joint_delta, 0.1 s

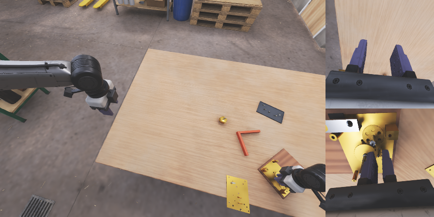R joints 68 88 -107 108 74 -55 -21, 316 -530 46, -2 -3 -100, -73 69 0, 12. L joints 120 51 -124 119 102 -73 -29, 449 250 294, 0 0 -100, 100 0 0, 45. Torso joints 345. Base. Head 8 60. Camera 226 10 718, 50 7 -87, 14 -99 0

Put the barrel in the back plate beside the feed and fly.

R500500500500500499500506 B500500500
